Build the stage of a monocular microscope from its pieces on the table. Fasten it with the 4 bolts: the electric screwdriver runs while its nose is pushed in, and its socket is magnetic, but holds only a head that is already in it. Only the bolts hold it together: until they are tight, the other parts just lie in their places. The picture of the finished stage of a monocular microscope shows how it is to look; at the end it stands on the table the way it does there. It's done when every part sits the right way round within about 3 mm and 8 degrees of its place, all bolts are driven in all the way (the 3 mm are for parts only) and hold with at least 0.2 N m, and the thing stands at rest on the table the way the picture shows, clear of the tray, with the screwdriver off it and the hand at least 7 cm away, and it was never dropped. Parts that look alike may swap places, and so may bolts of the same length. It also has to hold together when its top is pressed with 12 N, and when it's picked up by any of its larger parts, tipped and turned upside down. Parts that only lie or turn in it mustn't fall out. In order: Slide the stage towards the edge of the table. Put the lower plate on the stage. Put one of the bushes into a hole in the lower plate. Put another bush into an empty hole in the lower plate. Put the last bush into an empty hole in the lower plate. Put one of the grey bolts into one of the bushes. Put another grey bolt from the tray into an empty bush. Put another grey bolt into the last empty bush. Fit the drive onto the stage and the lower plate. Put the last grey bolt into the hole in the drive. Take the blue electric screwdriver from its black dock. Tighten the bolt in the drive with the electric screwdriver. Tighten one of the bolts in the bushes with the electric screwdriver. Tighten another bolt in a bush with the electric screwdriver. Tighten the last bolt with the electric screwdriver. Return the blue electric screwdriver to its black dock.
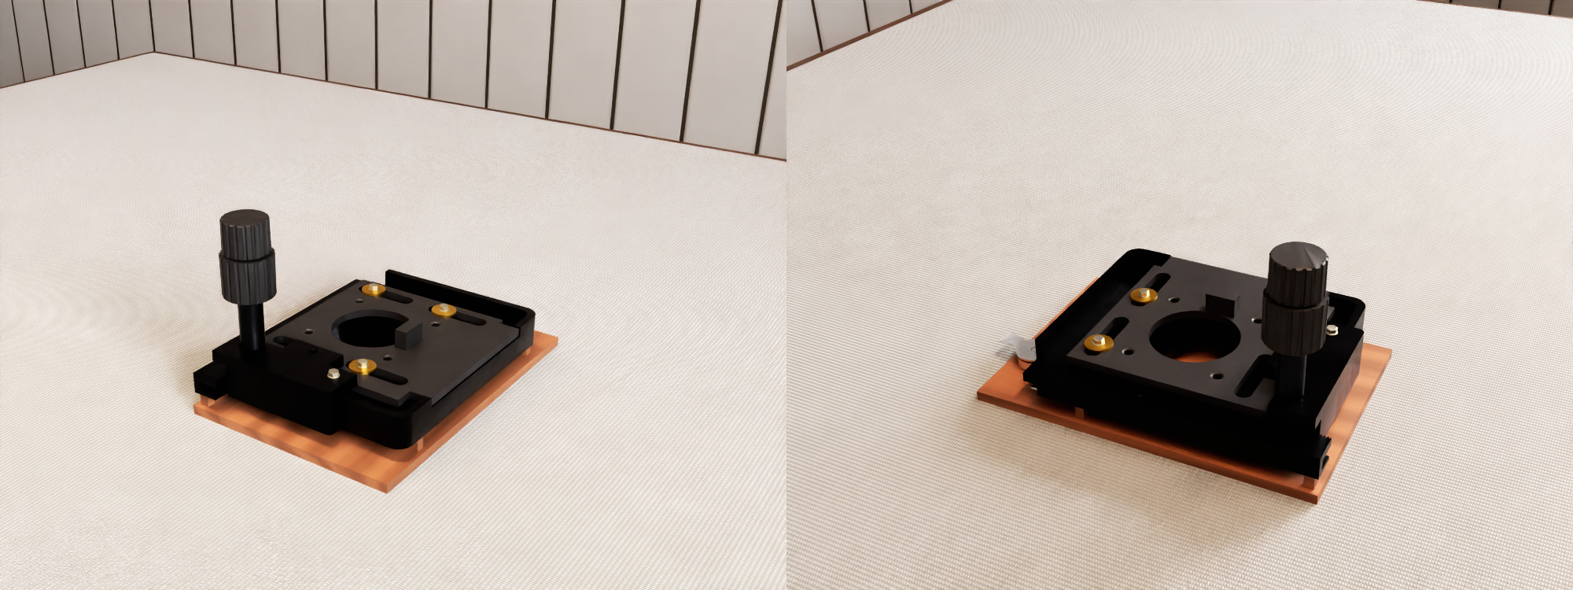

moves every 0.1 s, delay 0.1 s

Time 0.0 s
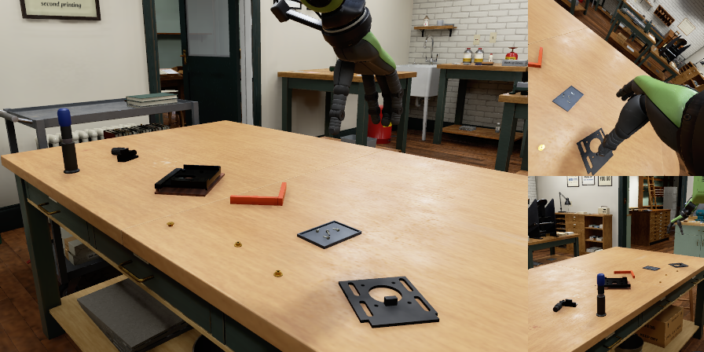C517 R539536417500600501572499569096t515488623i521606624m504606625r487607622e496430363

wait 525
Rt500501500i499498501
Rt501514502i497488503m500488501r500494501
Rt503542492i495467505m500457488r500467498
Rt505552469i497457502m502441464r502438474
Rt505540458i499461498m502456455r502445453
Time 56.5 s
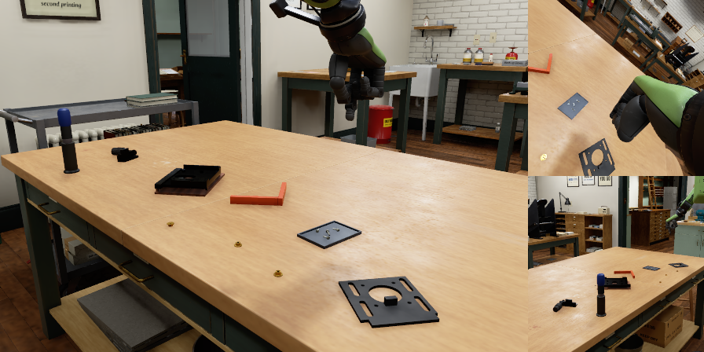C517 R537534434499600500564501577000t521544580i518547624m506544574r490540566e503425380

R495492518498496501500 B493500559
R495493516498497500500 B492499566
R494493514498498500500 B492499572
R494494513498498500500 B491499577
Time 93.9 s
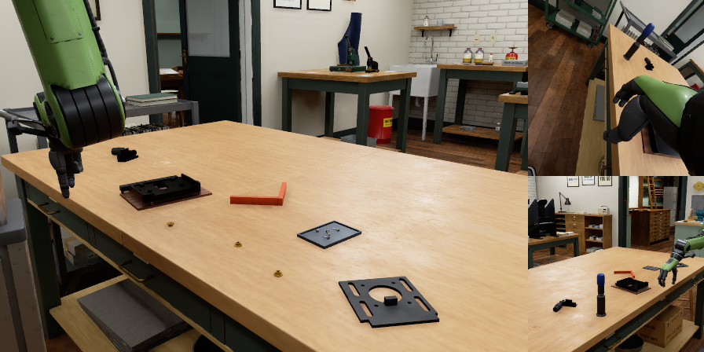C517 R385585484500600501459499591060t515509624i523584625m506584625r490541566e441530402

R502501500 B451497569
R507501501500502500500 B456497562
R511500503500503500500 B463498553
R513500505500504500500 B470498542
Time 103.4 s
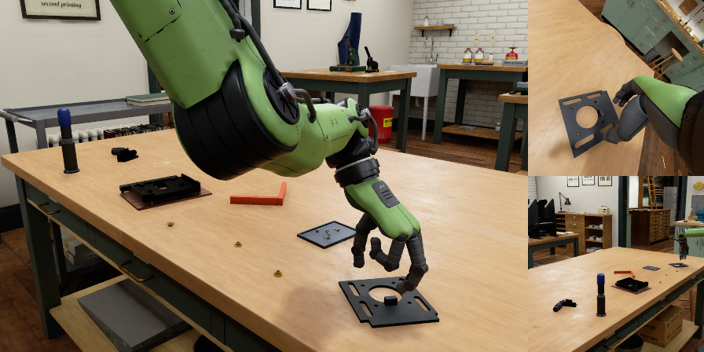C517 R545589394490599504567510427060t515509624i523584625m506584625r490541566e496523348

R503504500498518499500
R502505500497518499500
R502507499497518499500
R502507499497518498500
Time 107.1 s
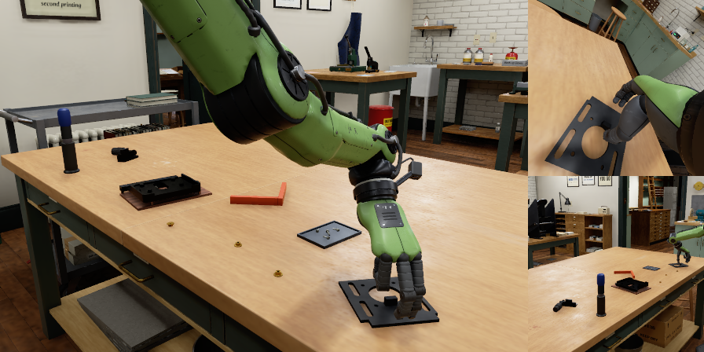C517 R549597391499600499513500401060t515509624i523584625m506584625r490541566e500520367

R502504500501500500500
R502505500
R501505500
R501504500
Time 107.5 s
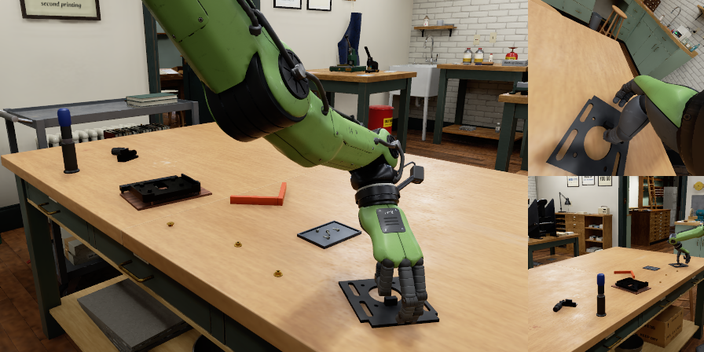C517 R550599391499600500513501401060t515509624i523584625m506584625r490541566e500519368

R501504500
R501504500501500500500
R501504500
hold
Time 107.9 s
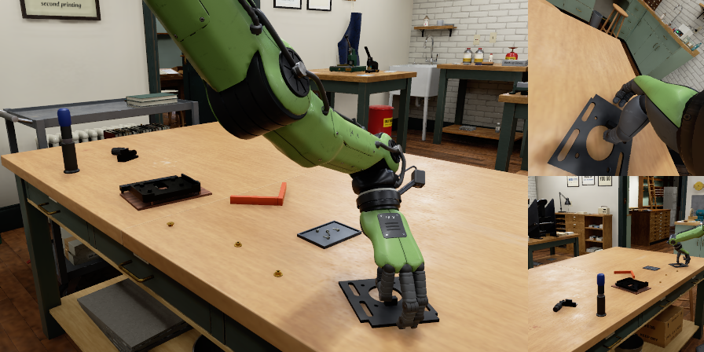C517 R550600391499600501513502401060t515509624i523584625m506584625r490541566e501519369

R500502500
hold
R499502500
hold
R500500500
Ri501500500
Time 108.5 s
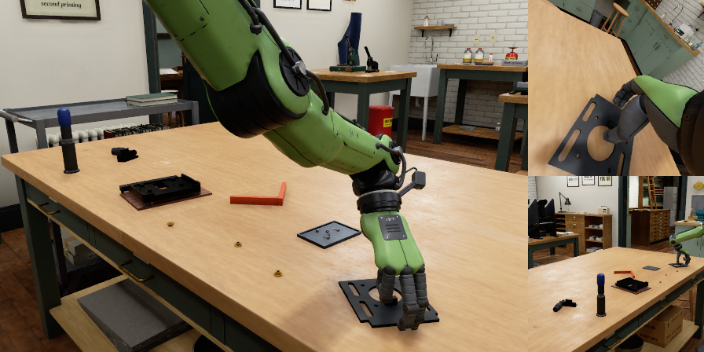C517 R550601391499600501513501401060t515509624i524584625m506584625r490541566e501519369

hold
hold
hold
Ri499500500
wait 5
R499500501t500503500i500499500m500499500
R499500501500501500500t500508500i500496500m500497500r500500499
R499500500t501515499i500493500m500493499r500500497
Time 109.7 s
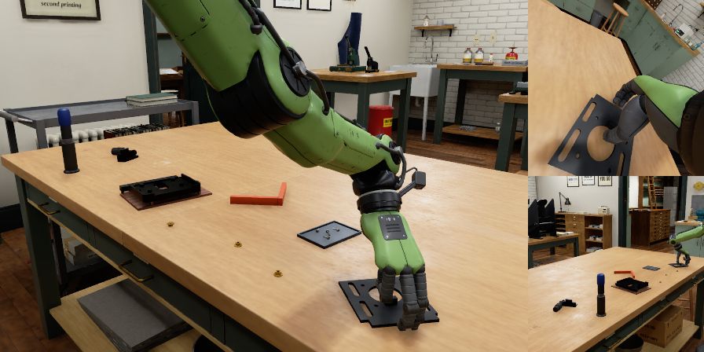C517 R550601391499600502513502401059t515510624i523584625m506584625r490541566e501519370

Rt501524496i499487499m500488498
Rt501524495i499486498m500487497r500500497
Rt499494500i501500500m500500501r500500502
R500501500500500501500t499492501m500502502
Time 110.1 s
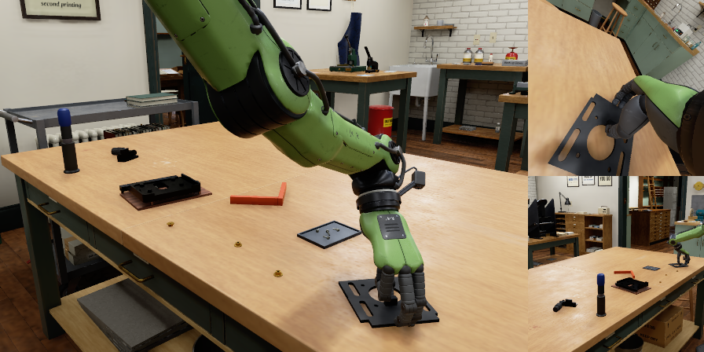C517 R550600391499600501512501401041t515521624i523575625m507578624r490541563e501519370

Rt499491501i501505501
Rt500495500i501506501m500502501
R500501501t501500500
Rt501507500i500495500m500499500
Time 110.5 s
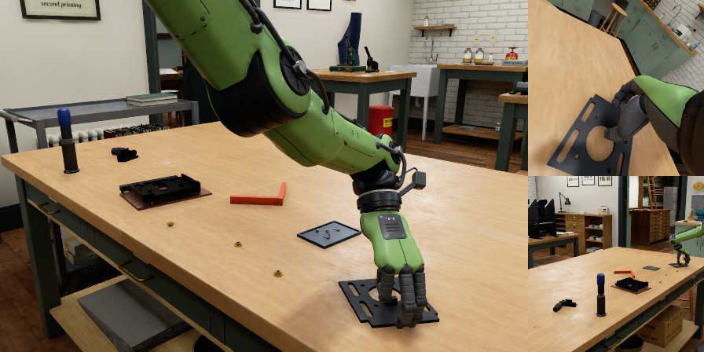C517 R550600391498600501512501401053t515512625i524580626m506580626r490541566e501519370

Rt500506500i499495500
Rt500505500i499498500
Rt500505500i499500500
Rt500504499i500496499m500497499
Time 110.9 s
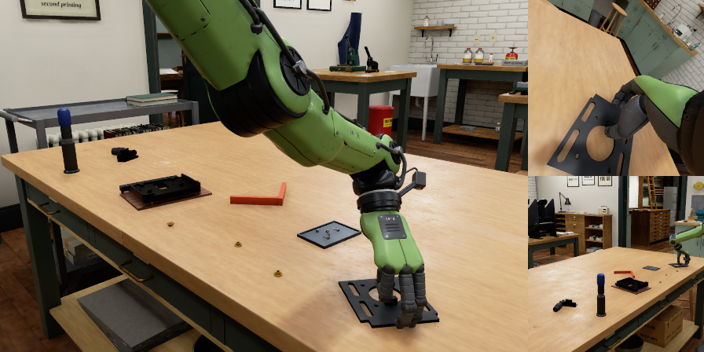C517 R550600391499600501512501401046t515518624i524579625m507579626r490541566e501519370

Rt500507499i500494499m500495499r500500499
Rt500507499i500493499m500494499r500500498
Rr500500497
hold
Ri499496500m500497499
hold
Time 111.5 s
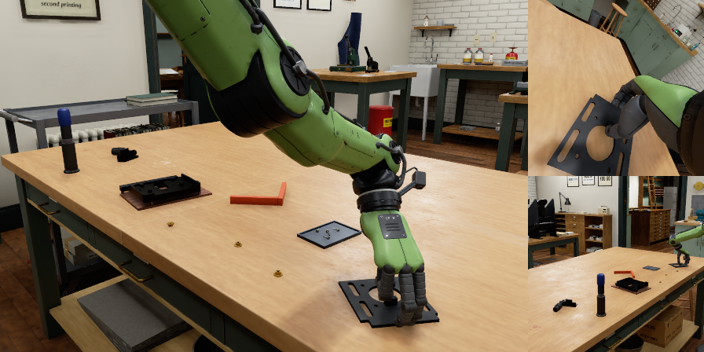C517 R550600391499600501512501401042t515519625i524576625m507577625r490541563e501519370

Rt500509498i499496499m500495499
Rt501510498i500495499r500500499
Rt501511498m500494499
Rt501513498i500496500
Rt501514498i500495500m499493499r500501499
Rt501515497
Rt501516497i499494499m499492498r500501499
Rt501518496m499491498r500500499
Rt501519496i499493499
Rt501520496m500490498r500500499
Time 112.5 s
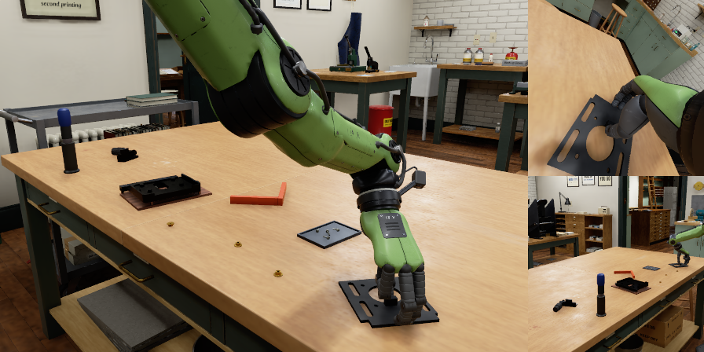C517 R550600391499600500513501401040t515519624i523573625m506576625r490542560e501519370

Rt501521495i500492499m500490497r500500499
Rt501522495m500489497
Rt501524494i499491498r500500499
Rt502525494m499488497r500501499
Rt502526493i499490498m499488496r500501498
Rt502527493m500487496
Rt502528492i499489498m500487496
Rt502529492m500486496
Rt502530491i499488497r500500499
Rt502531491i499487497m499485495
Rt502532490
Rm499484495r500501499
hold
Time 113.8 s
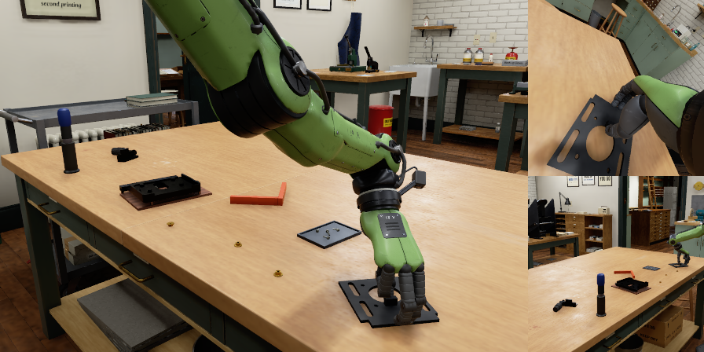C517 R550600391499600500512501401040t515520624i523573625m506576625r490543556e501519370

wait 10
R500501502
hold
R500500501
R500499501
R500497502500500500500i499486497
R500495502
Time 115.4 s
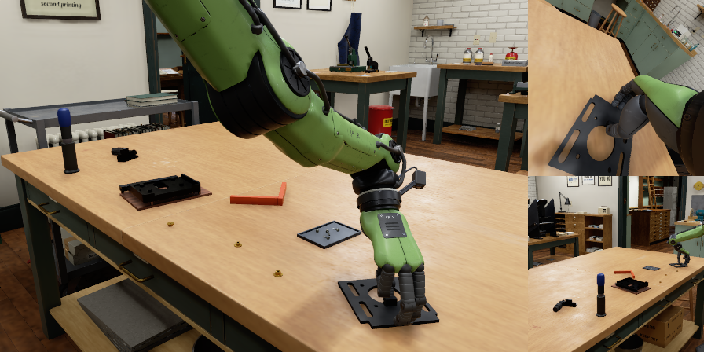C517 R550600391498600500512500401040t514520624i523574625m506577626r490543556e501519369

R500494502500500499500t503530491m500483494
R499491502
R499490502
R500491502500499500500
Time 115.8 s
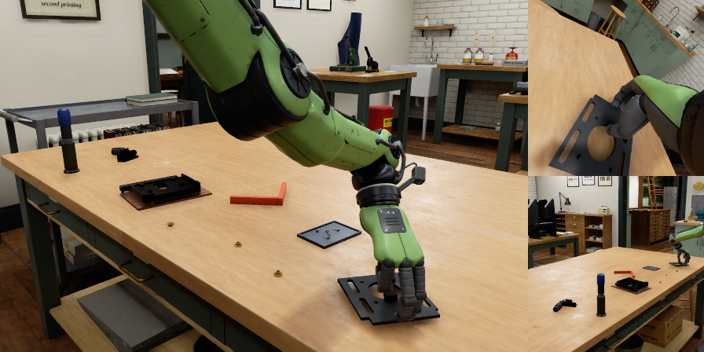C517 R550597391499600499512499401040t514521624i524574625m507577626r490543556e500519367

R500495501
Rt504530491
R500499501
hold
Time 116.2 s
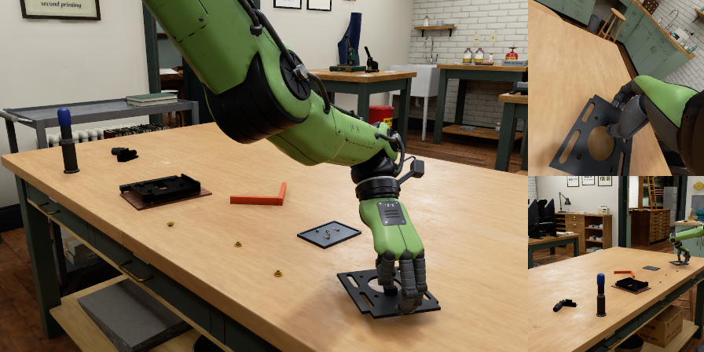C517 R550595391499600499513499401040t514521624i524574625m507577626r490543556e500519367

hold
hold
hold
hold
hold
hold
Rt504530491
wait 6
Rm499482493
Rt505530491
hold
Rt504530491
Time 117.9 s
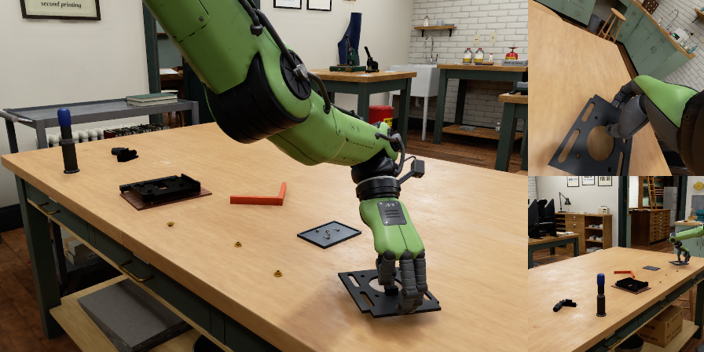C517 R550595391499600499513499401040t516520624i524574625m507577626r490543556e501519367

hold
hold
hold
hold
hold
hold
Rt503530491
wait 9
Rt502530491
hold
hold
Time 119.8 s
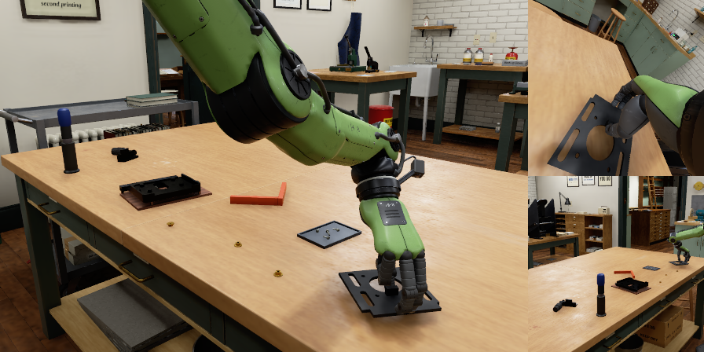C517 R550595391499600499513499401040t515521624i524574625m507577626r490543556e501519367

Rt503530491
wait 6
Rt504530491
hold
hold
hold
hold
hold
R499495502e500496502
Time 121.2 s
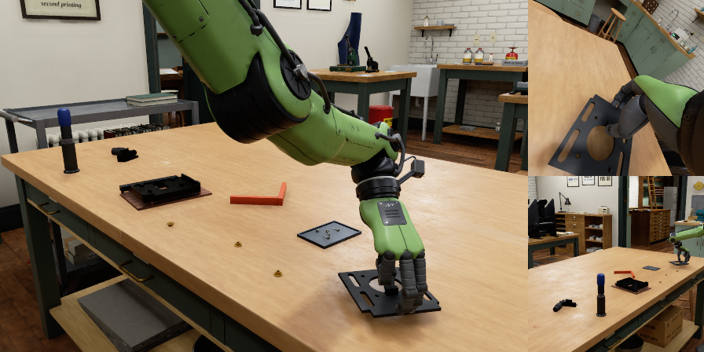C517 R550595391499600499513499401040t515521624i524574625m507577626r490543556e501519367

R499488502e500488502
R500480501e500480502
R500474501e500475501
R500471501e500473501
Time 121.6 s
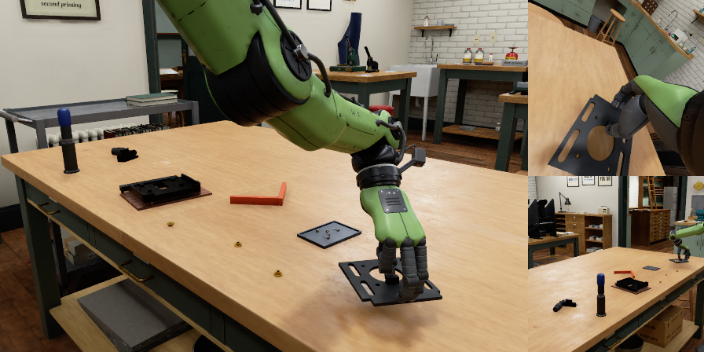C517 R550588391499600499513499401040t515521624i524574625m507577626r490543556e501512367

R499473501e500473501
R499478501e500476502
R499485501e500482502
hold
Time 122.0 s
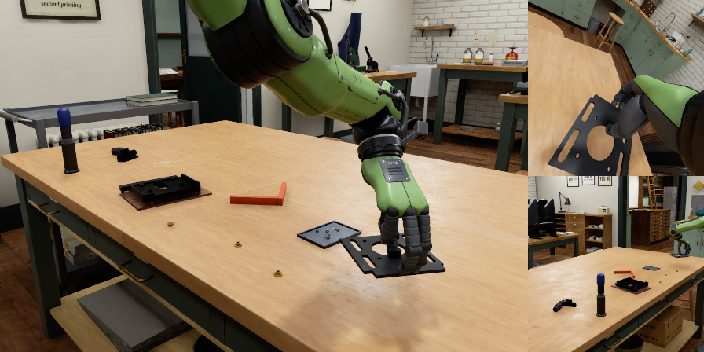C517 R550578391499600499513499401040t515521624i524574625m507577626r490543556e501503367

hold
hold
hold
R500499501
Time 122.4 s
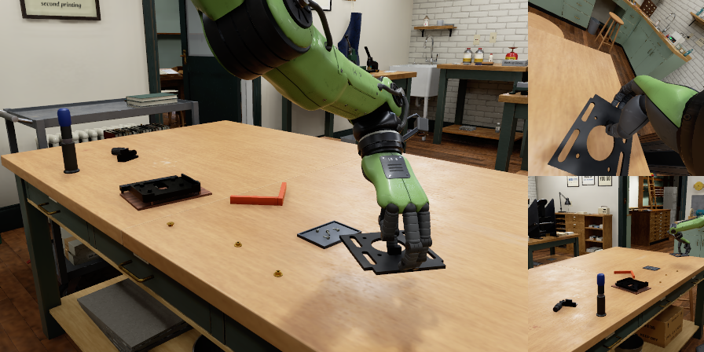C517 R550578391499600499513499401040t515521624i524574625m507577626r490543556e500503367

hold
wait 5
R499499502 B500500502
R499499503 B500500503
R499499504501500500500m499481493 B500500504
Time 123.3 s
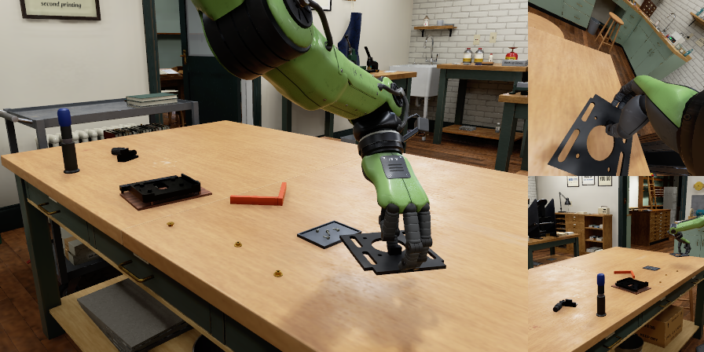C517 R549578391499600499514499401040t515521624i524574625m507577626r490543556e500502367

R499499504 B500500505
R499498504 B500500507
R498498504501499500500 B500500508
R498499504 B500500508
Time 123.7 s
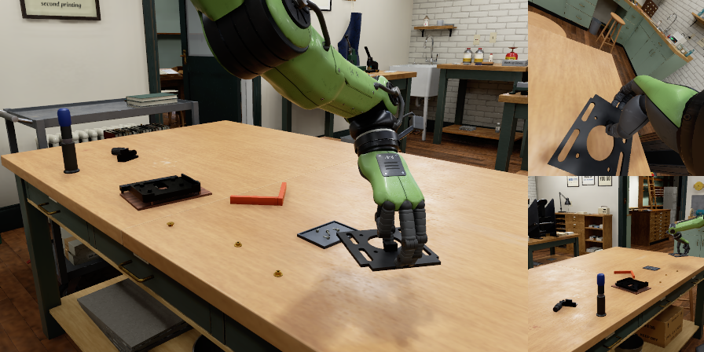C517 R549578394499600499515500401040t515521624i523574625m506577626r490543556e500503369

B500500509
R499499503501500500500 B500500510
R499499504t503529491 B500500512
R499499504501500501500 B500500512
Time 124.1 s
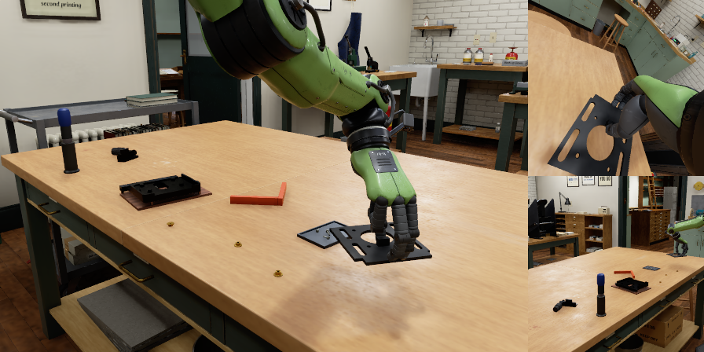C517 R547578399499600500519500402040t515521624i523574625m506577626r490543556e499503372

B500500513
R499499503 B500500514
R499499503501499500500 B500500515
R498498503m499481492 B500500516
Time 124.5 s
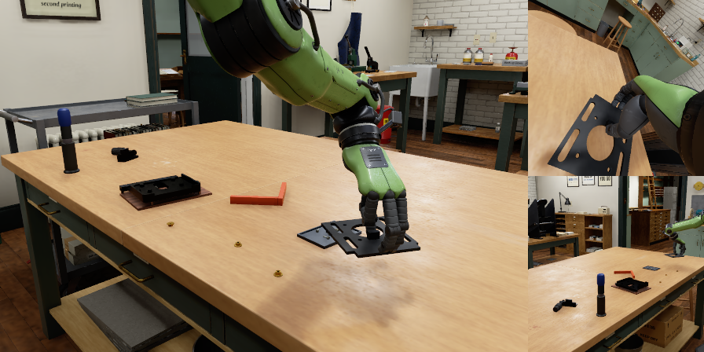C517 R545578405499600500523501403040t515520624i523574625m506577626r490543556e498503376

B500500517
R499499503 B500500517
R499499503501500501500 B500500518
R499499504 B500500519
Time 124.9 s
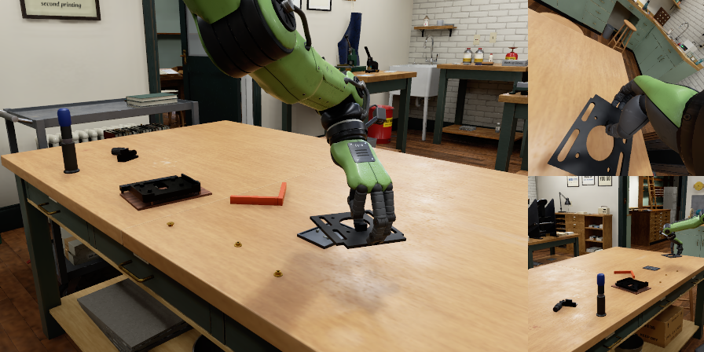C517 R541578413498600501529501404040t515520624i523574625m506577625r490543556e497503380

R498499503 B500500520
R498499503 B500500520
Rt502530492 B500500521
B500500522
